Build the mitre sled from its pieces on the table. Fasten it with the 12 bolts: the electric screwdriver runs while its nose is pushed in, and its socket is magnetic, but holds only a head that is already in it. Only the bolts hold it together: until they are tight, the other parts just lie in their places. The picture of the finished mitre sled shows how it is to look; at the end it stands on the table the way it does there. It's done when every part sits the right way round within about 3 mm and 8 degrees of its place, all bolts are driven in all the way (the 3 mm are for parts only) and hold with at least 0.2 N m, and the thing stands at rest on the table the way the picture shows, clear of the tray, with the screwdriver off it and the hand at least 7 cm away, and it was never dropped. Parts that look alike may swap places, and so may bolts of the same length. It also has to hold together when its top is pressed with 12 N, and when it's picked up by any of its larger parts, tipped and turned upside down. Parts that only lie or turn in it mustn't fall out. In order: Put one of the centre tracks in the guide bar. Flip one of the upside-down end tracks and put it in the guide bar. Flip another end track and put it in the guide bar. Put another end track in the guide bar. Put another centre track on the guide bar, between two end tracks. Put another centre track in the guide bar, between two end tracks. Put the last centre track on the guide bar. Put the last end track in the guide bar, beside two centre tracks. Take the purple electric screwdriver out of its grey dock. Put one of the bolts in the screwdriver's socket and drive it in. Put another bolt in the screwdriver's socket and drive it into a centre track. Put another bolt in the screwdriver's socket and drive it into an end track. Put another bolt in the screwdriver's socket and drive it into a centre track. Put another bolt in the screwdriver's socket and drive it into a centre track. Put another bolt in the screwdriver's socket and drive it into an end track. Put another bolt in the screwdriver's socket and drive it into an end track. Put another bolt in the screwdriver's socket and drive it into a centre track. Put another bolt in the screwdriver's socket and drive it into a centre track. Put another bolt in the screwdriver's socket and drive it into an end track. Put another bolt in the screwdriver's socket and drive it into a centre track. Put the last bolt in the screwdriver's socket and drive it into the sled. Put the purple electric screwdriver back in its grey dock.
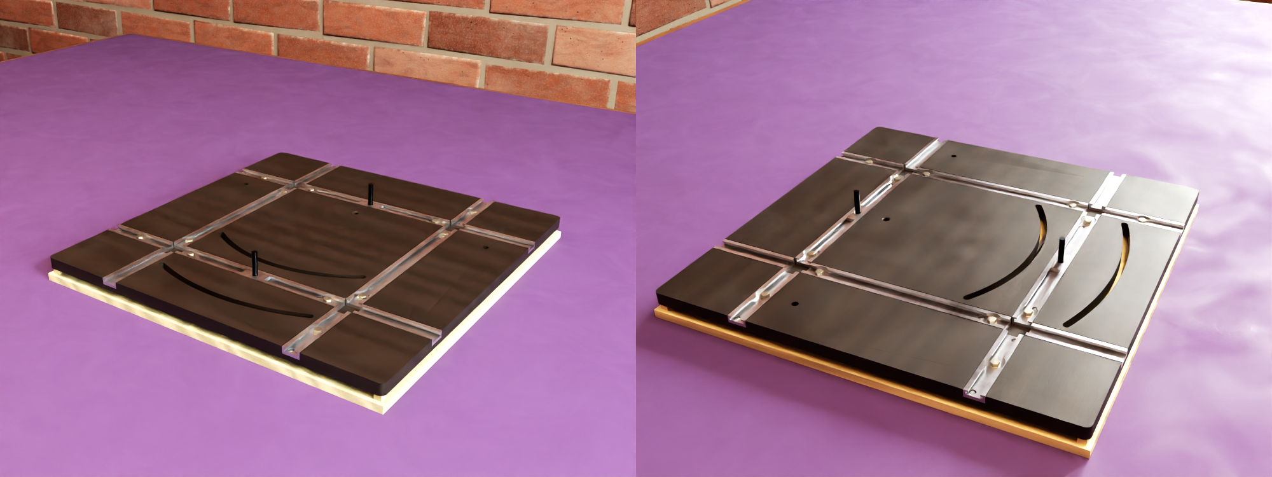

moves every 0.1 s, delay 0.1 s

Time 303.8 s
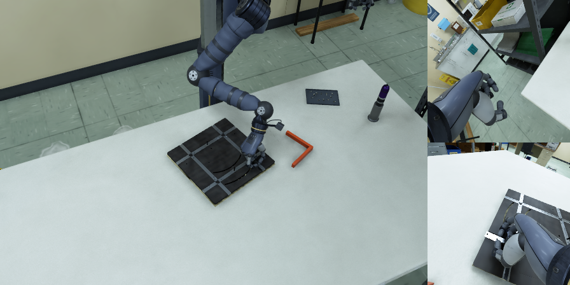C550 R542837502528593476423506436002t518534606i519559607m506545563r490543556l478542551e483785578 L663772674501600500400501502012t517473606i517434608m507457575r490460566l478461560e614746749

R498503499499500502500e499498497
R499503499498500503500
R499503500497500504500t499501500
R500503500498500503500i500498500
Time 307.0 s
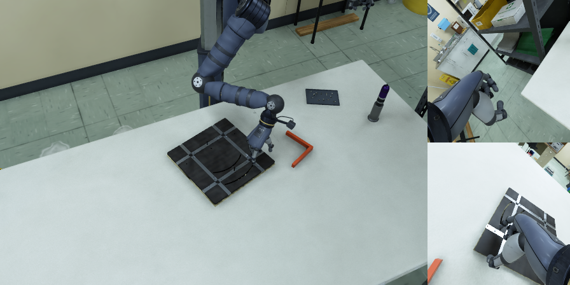C550 R547827509517598504425516436051t517502624i515593625m506544574r490540566l478539559e490786565 L663772674501600500400501502012t517473606i517434608m507457575r490460566l478461560e614746749

R503498504508499501500t498499500
R501501502
R500505500e499499497
R500508500
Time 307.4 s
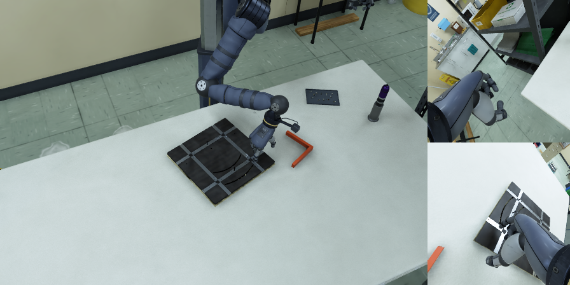C550 R548827511516598514426521437052t515501624i515593625m506544574r490540566l478539559e492786563 L663772674501600500400501502012t517473606i517434608m507457575r490460566l478461560e614746749

R500508500
R500507500
R500506500
R500505501
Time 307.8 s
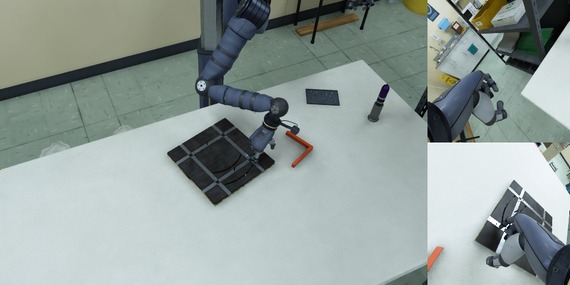C550 R549830511516598514426521437052t515501624i515592625m506544574r490540566l478539559e492787563 L663772674501600500400501502012t517473606i517434608m507457575r490460566l478461560e614746749

R499505501
hold
hold
hold
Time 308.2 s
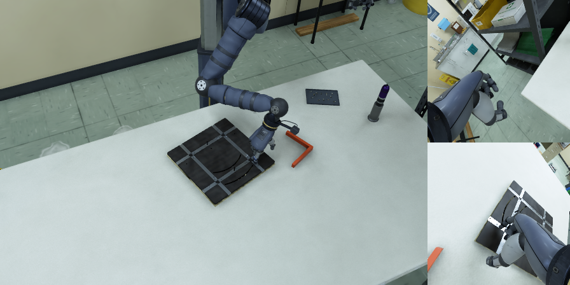C550 R548830511515598513425520436052t515501624i515592625m506544574r490540566l478539559e492787564 L663772674501600499400501502012t517473606i517434608m507457575r490460566l478461560e614746749

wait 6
R500504501i500502500
hold
R500503501
hold
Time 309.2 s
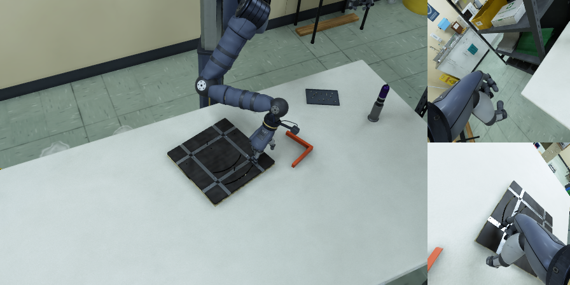C550 R548830511515598513425520436052t515501624i515592626m506544574r490540566l478539559e492787563 L663772674501600499400501502012t517473606i517434608m507457575r490460566l478461560e614746749

R499503502
R498502503
R497503503
R498503503501501500500
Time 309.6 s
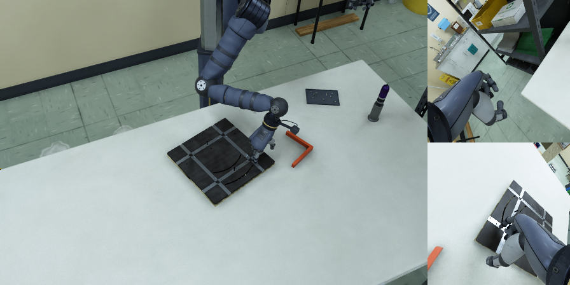C550 R548830511516598513426520436052t515501624i515593626m506544574r490540566l478539559e491786564 L663772674501600500400501502012t517473606i517434608m507457575r490460566l478461560e614746749

R498503503
Ri500500499
R499504501
hold
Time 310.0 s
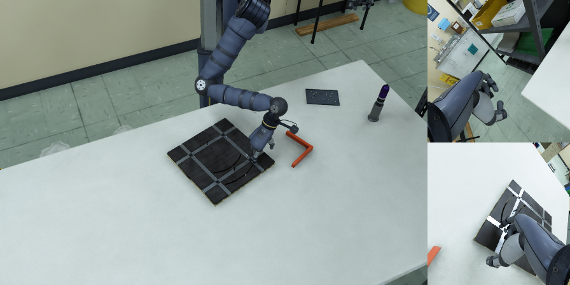C550 R548831512515598513425520437053t515501624i516593625m506544574r490540566l478539559e491787564 L663772674501600500400501502012t517473606i517434608m507457575r490460566l478461560e614746749

R500504501i499499500
hold
Ri499499501
hold
